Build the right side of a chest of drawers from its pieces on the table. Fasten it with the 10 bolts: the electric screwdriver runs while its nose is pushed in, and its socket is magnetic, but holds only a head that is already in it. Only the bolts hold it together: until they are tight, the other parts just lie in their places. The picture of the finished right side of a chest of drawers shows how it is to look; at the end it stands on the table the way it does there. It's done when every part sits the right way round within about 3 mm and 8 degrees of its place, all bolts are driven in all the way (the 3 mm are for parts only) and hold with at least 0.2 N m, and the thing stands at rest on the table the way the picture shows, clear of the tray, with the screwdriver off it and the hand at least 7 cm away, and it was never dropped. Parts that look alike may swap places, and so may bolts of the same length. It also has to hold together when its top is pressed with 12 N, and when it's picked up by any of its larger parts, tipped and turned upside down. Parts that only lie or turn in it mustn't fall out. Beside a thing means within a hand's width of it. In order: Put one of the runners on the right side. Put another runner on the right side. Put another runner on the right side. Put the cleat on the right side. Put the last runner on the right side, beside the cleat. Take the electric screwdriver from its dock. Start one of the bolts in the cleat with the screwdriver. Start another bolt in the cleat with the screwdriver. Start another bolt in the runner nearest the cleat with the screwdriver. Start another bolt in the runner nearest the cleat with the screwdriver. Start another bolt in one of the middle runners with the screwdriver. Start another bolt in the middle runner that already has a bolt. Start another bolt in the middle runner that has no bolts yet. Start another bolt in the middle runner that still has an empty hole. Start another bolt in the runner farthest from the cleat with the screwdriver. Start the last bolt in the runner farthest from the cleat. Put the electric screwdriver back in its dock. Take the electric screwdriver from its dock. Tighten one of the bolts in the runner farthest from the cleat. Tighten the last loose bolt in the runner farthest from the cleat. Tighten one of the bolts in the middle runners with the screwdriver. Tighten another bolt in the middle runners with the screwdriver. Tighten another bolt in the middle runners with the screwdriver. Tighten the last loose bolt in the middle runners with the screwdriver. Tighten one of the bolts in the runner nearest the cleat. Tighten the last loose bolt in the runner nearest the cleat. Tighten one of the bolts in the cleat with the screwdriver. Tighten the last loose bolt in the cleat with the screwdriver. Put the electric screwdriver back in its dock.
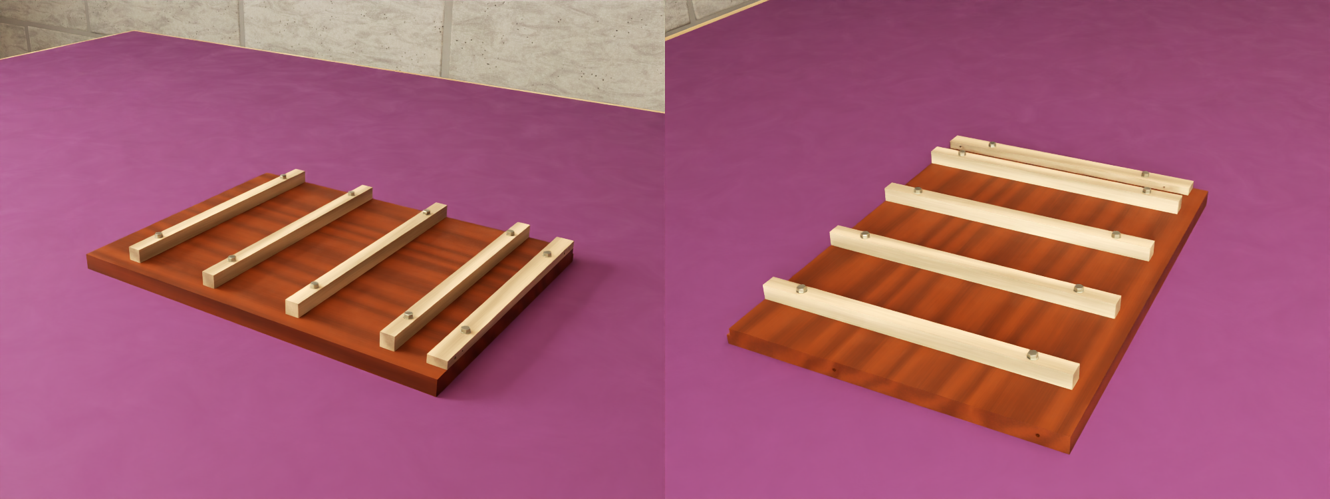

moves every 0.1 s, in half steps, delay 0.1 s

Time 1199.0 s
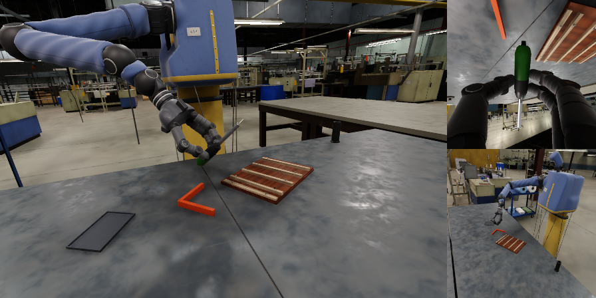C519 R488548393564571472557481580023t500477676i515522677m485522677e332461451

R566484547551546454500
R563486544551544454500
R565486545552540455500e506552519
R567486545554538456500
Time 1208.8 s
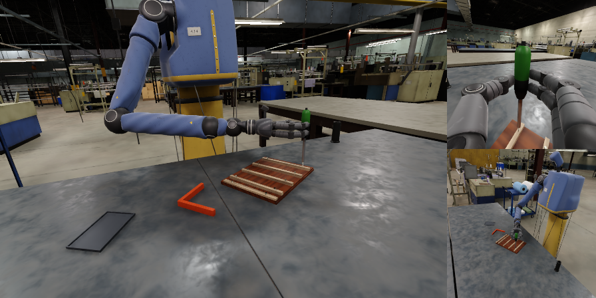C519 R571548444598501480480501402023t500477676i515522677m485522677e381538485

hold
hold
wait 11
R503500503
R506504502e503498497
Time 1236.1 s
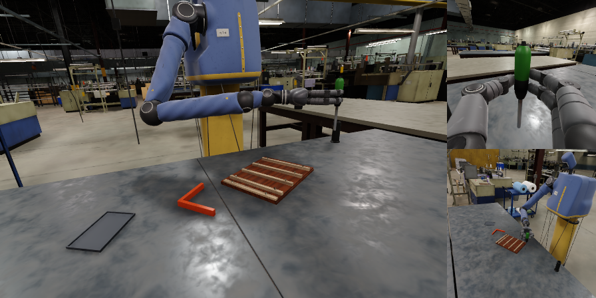C519 R615523466598501480480501402023t500477676i515522677m485522677e427533501

B489569500
B489566500
B490562500
B491556500
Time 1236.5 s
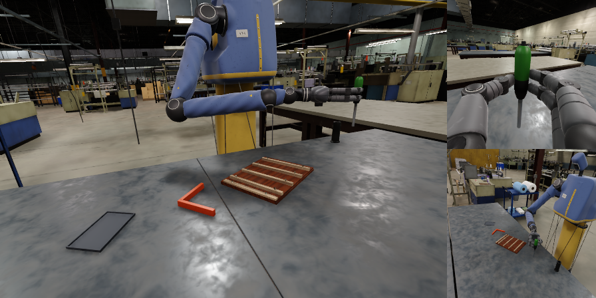C519 R638523477598501480480501402023t500477676i515522677m485522677e446533511

B492549500
B493541500
B495532500
B496523500
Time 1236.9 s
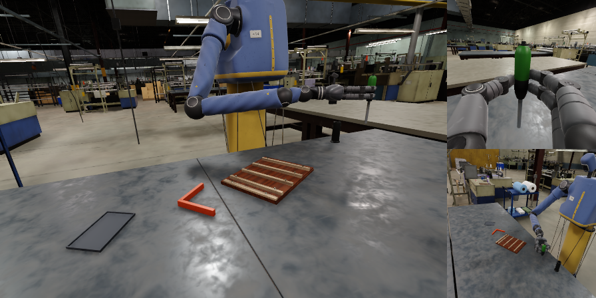C519 R659523488598501480480501402023t500477676i515522677m485522677e467533522

B498512500
hold
hold
hold
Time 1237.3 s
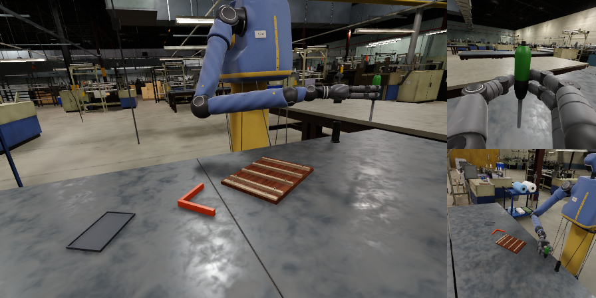C519 R662523490598501480480501402023t500477676i515522677m485522677e470533524

hold
hold
hold
hold
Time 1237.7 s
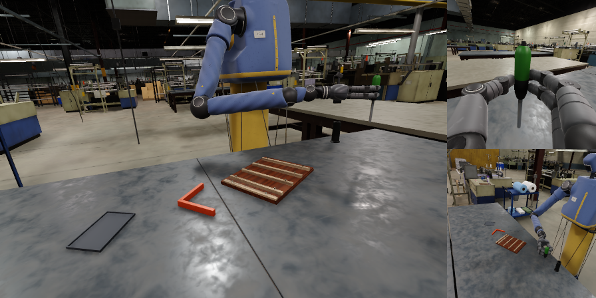C519 R662523490598501480480501402023t500477676i515522677m485522677e470533524

hold
hold
hold
hold
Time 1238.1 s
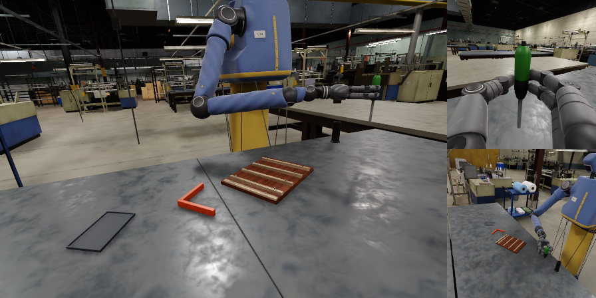C519 R662523490598501480480501402023t500477676i515522677m485522677e470533523

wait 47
R501496504
R501490509
R498484518
R495478538500496500500
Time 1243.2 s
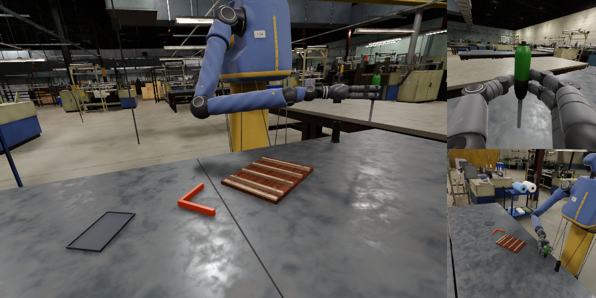C519 R662522490598501480480501402023t500477676i515522677m485522677e470533524

R487474559500492500500
R482474579500488500500e471490502
R477480592500484500500
R477488598500480500500
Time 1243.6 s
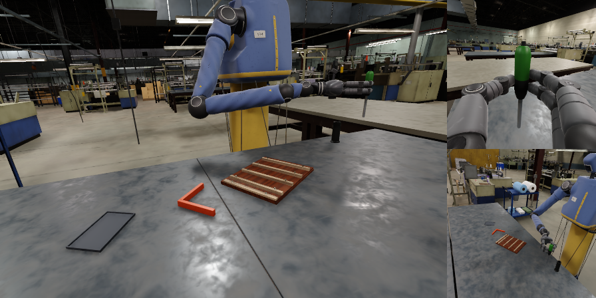C519 R659517503599501486486501401023t500477676i515522677m485522677e465532525

R478494603500480500500e466492505
R479500599500480500500
R479508592500482500500
R482516579500486500500
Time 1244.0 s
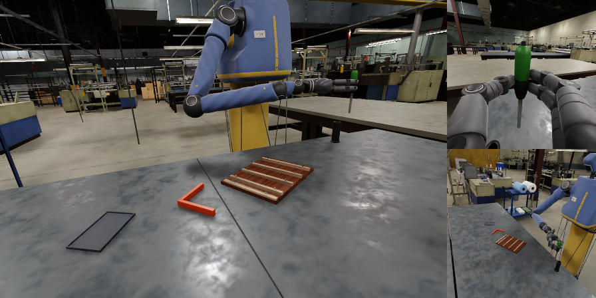C519 R654517524600502499499502400023t500477676i515522677m485522677e459532528

R487524565500488500500
R490530545e483502513
R494530528
R497526514
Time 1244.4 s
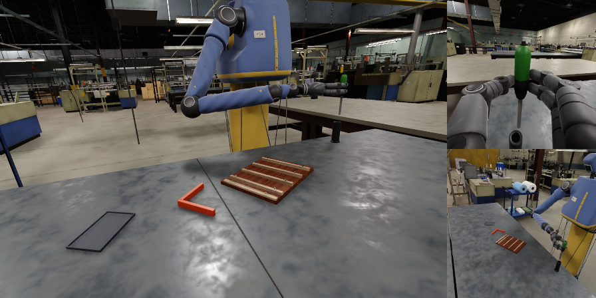C519 R651522535600502506506502400023t500477676i515522677m485522677e457533531

R500516506
R501506503
hold
hold
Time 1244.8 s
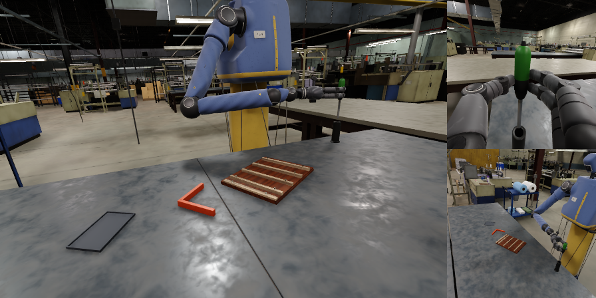C519 R650526537600501506506502400023t500477676i515522677m485522677e456534533

R501498503
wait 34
R501504503
R499514502498500499500
R499528502
R500538500
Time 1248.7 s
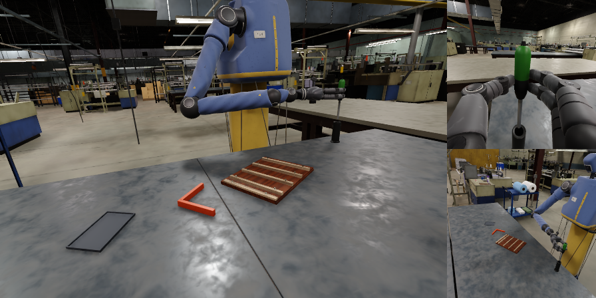C519 R650528537600501506506501400023t500477676i515522677m485522677e455534534

R502552501e496502511
R501564503
R501568503
R501566503
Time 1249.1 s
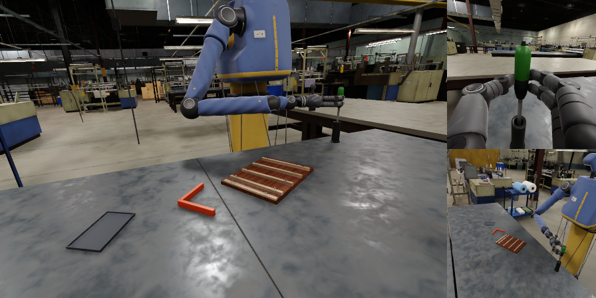C519 R650538536600501506506501400023t500477676i515522677m485522677e455535536

R502554501
R501546503
R501534503499500502500e500502500
R503520503
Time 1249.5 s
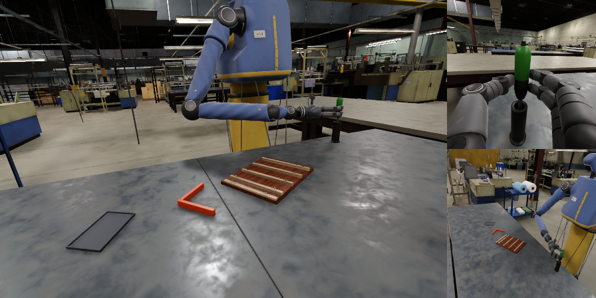C519 R650552536600501506506501400023t500477676i515522677m485522677e456538540

R502508501
hold
hold
hold
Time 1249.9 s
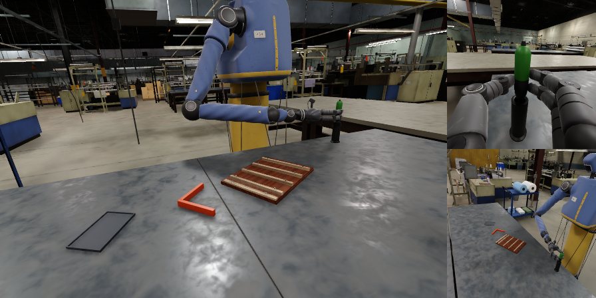C519 R650554536600502506506501400023t500477676i515522677m485522677e456538540

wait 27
R502500505
R502504505
R502508505
R501510503
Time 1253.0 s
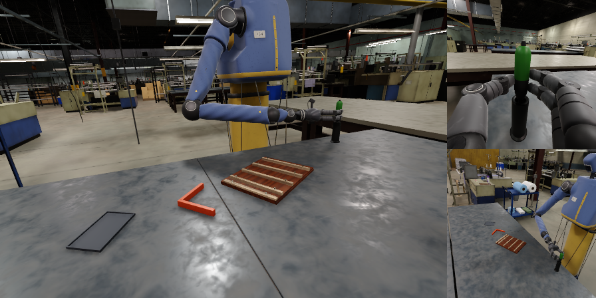C519 R650555537600502506506501400023t500477676i515522677m485522677e456538540

R501510503
R501510503
R501508503
R499504502
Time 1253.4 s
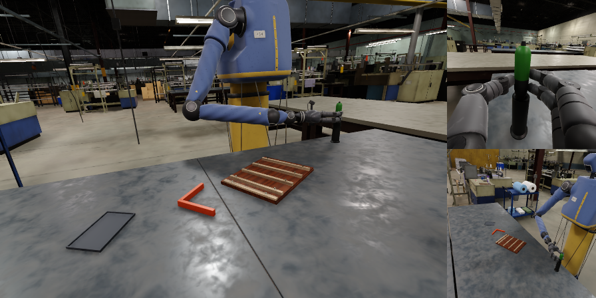C519 R650557537600502506506501400023t500477676i515522677m485523677e456539541

R499502502
R501500503
hold
hold
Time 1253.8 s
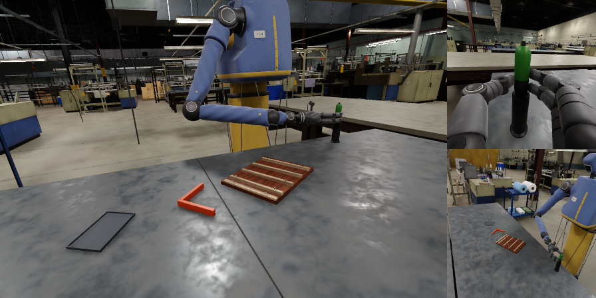C519 R650558537600502506506501400023t500477676i515522677m485523677e456539541

hold
hold
hold
hold
hold
hold
hold
hold
Rm500480492
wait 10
Rt500516494i500487495m500487495
Rt500504499i500497499m500497499
Rt500499500i500501500m500501500
Rt500498500i500502500m500502500
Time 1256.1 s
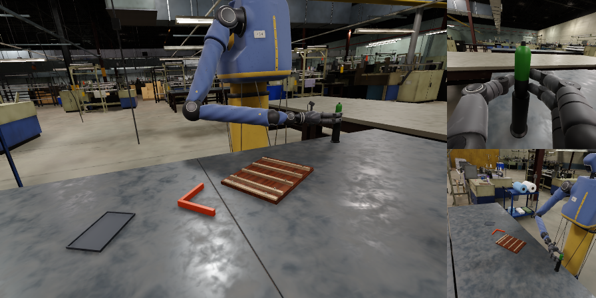C519 R650558537600502506506501400025t500476677i515523678m485524677e456539541

Rt500497500i500503500m500503500
Rt500494500i500505500m500505500
Rt500485500i500513500m500514500
Rt500484500i500515500m500514500
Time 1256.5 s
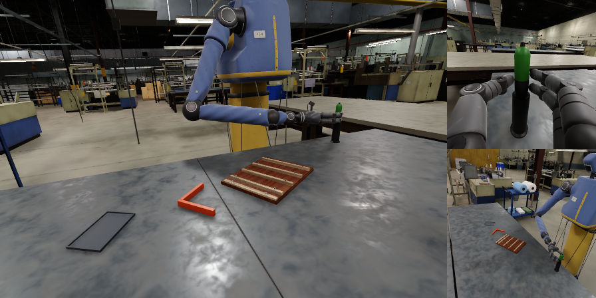C519 R650558537600502506506501400035t500471677i515528678m485528678e456539541

Rt500489500
Rm500505500
hold
hold
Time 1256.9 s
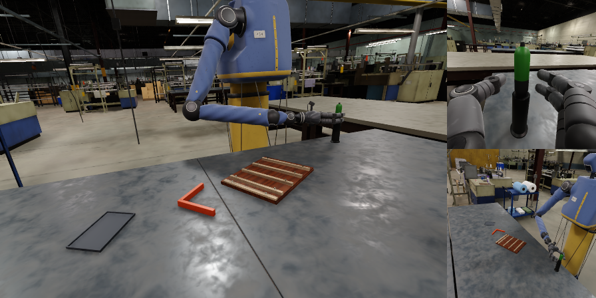C519 R650558537600502506506501400061t500458677i515541678m485541678e456539541

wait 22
R502498501499498504500
R502496501499494508500
R502492501499490515500
R501492503499484521500
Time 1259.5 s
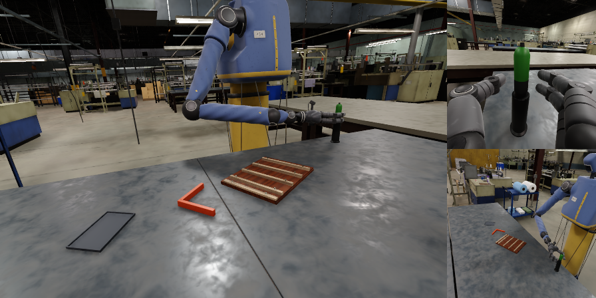C519 R650557537599505509509501400061t500458677i515541678m485541678e457538539

R504490501495480526500
R504488501494478530500
R504488501493476531500e530440400
R504488499493476531500
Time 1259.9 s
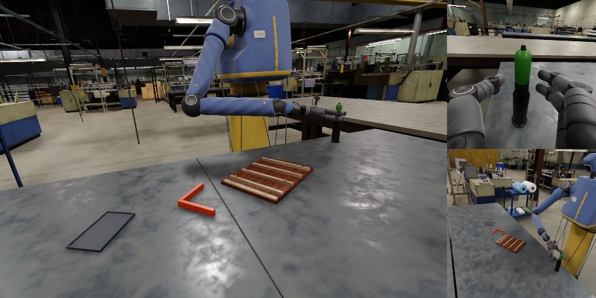C519 R650556537595523521521501402061t500457677i515541678m485541678e459530526

R504486499491476531500
R506486502488476532500
R506486502488474532500
R506486500487474531500
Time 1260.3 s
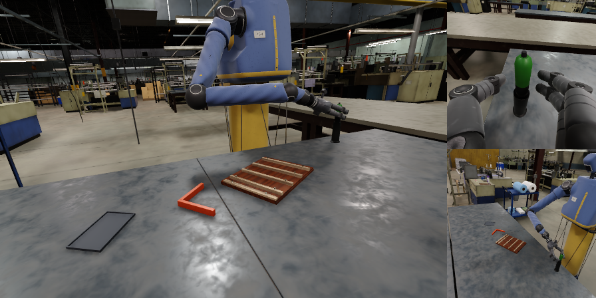C519 R651554537584544533537500407061t500457677i515541678m485541678e469519507

R506488502487476531500
R506488502485476531500
R506488502483476530500e593422425
R506488502483476530500
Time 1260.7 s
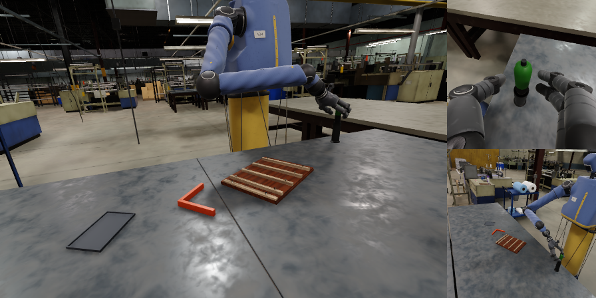C519 R651553536567563540551500414061t500457677i515541678m485541678e484506492

R506490502482476527500
R505490504480476527500
R505492504480476527500
R507494505478476526500
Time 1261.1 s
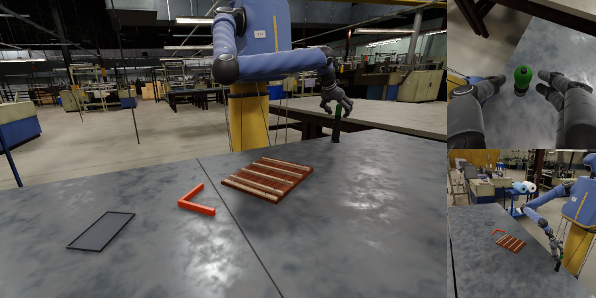C519 R651552536547579540564500424061t500457677i515541678m485541678e503492480

R506496506478476526500
R506494506476476525500e611418474
R504496506475476523500e609400474
R504496506473476522500e610384478
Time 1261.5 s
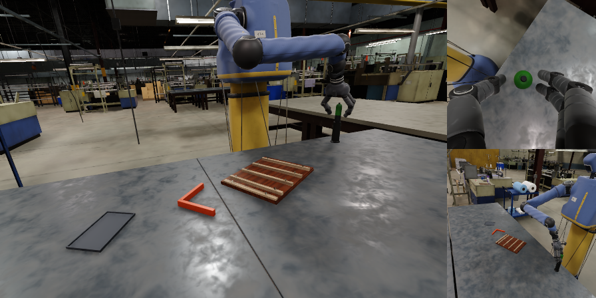C519 R652551536527591532576500435061t500457677i515541678m485541678e525478474

R504496506474478520500e610382489
R504494506474478518500e610382497
R502498505474478518500e608388507
R502496505475478516500e605392517
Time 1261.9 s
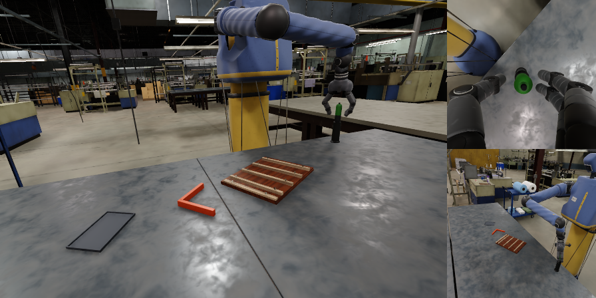C519 R652552537511598518586500449061t500457677i515541678m485541678e547454471

R502494505476482513500e594398521
R502498505479484511500e582410526
R501498504484488509500e565432526
R501496503487490506500e548446521
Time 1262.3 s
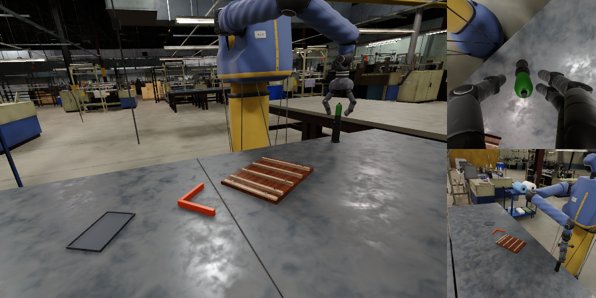C519 R652551537500600502592501461061t500457677i515541678m485541678e569429477

R499502502490494503500e533462514
R501498503e522470510
R499496502497498501500
R501492503
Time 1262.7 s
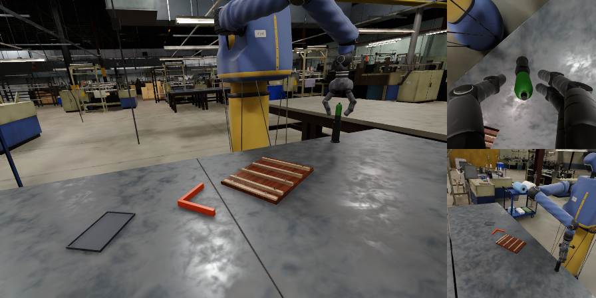C519 R652551537499600498593500463061t500457677i515541678m485541678e574424479

hold
hold
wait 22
R499500502
R500502500t500505500i500495501m500496501
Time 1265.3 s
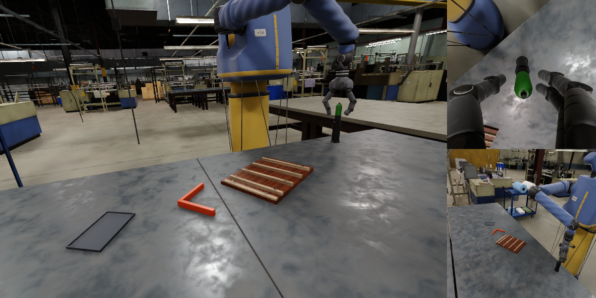C519 R652551537499600497593500464061t500457677i515541678m485541678e575423479

hold
Rt500505500i500495500m500495500
Rt500505500i500494500m500494500
Rt500505500i500494500m500494500
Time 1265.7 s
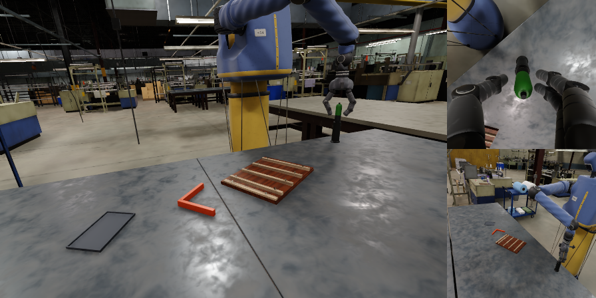C519 R652552536499600497593500464053t500462677i515537678m485538678e575423479

Rt500505500i500495500m500495500
Rt500506500i500494500m500495500
Rt500505500i500494500m500494500
Rt500506500i500494500m500495500
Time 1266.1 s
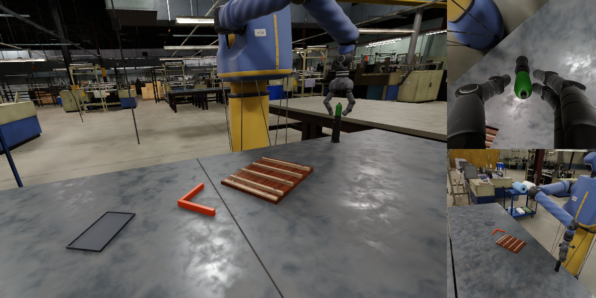C519 R652552536499600497593500464038t500469677i515529678m485530678e575423479

Rt500505500i500494500m500495500
Rt500505500i500494500m500495500
Rt500505500i500494500m500495500
Rt500505500i500494500m500494500
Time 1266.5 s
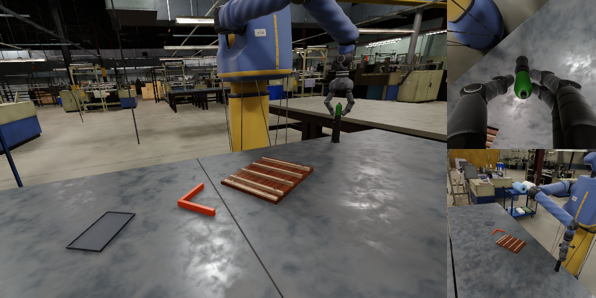C519 R652552536499600497593500464027t500475677i515523678m485525678e575423479

Rt500501500i500499500m500495500
Rm500494500
Rm500494500
Ri500499499m500498500
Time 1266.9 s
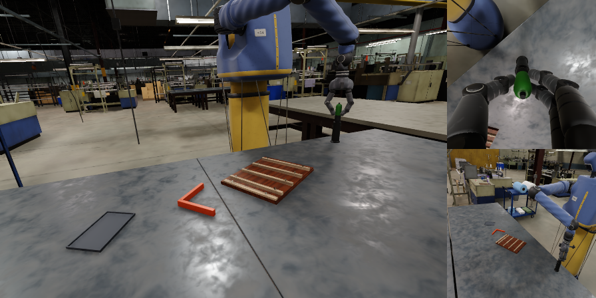C519 R652551536499600497593500464022t500476677i515522679m485518679e575423479

Rt500510496i500492497m500495497
Rt500520492i500484494m500488494
Rt500528488i500478492m500481492
Rt500526489i500478492m500481492
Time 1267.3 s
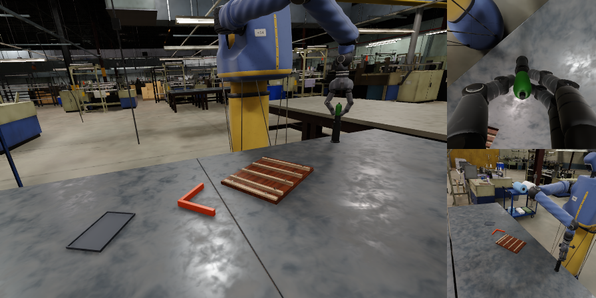C519 R652552536499600497593500464018t500479676i515521678m485517678e575423479

Rt500524489
Ri500477491
hold
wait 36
R501492503
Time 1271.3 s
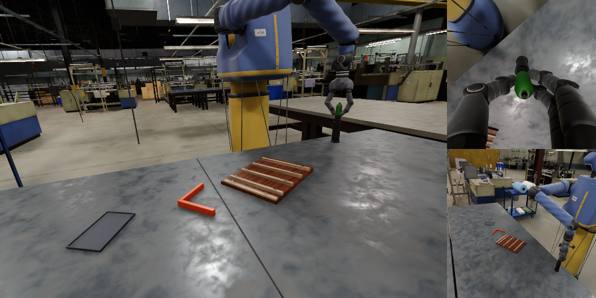C519 R652552536499600497593500464017t500480676i515521678m485517677e575423479

R501482504
R501464504
R501440503
R501418504
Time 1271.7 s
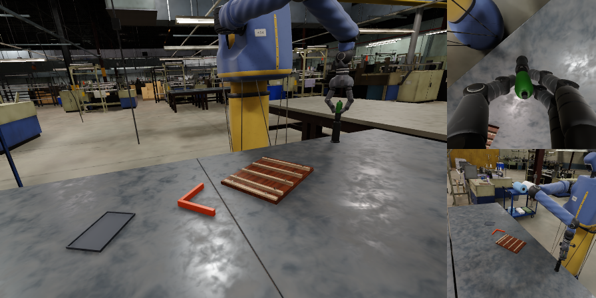C519 R652545537499600497593500464017t500480676i515521678m485517677e574419479

R500400506e488434498
R502398505e492412504
R503406503e498394512
R498420495e491392512
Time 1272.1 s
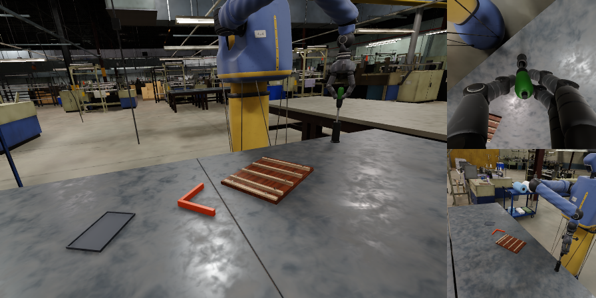C519 R652525537499600497593500464017t500480676i515521678m485516677e573401480

R484434479e476396508
R466450460e448424492
R445464435
R432478422e401480462
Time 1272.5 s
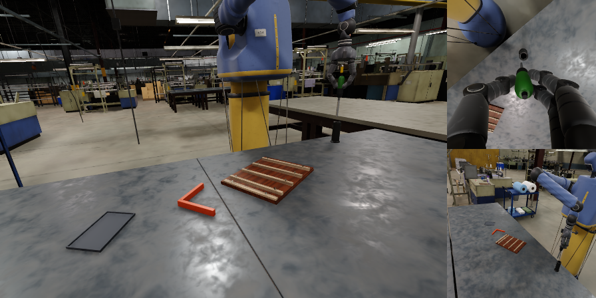C519 R646515529499600497593500464017t500480676i515521678m485516677e564385479

R429486415503500499500
R432494418e400494466
R433498420t500523490
R434502423500500500500e407498475
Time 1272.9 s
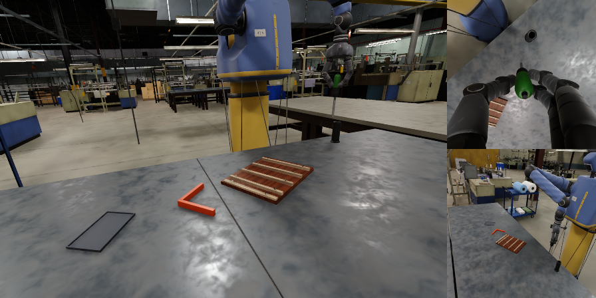C519 R631514511500600498593500464017t500480676i515521678m485516677e543383472

R432506422
R431508420
R430510417500500500500e404508484
R431512420
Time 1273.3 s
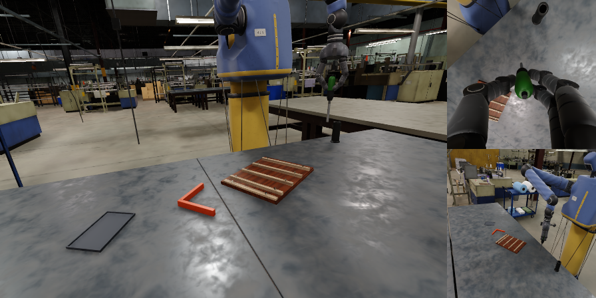C519 R617516494500600499593499464017t500480676i515521678m485516677e523384467

R431512422500500500500
R432514424e404532489
R431516422500502500500
R431520422e416524497
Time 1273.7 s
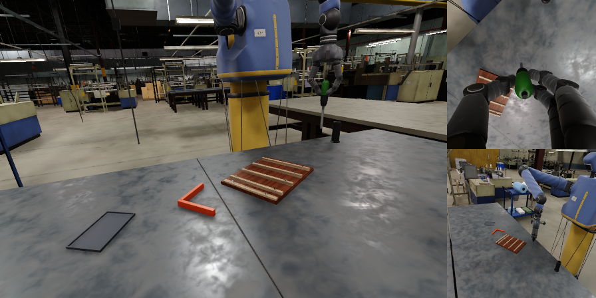C519 R602520477501600500593499464017t500480676i515521678m485516677e503389465

R432522422501500498500
R432526422e427518501
R430532424
R433536427
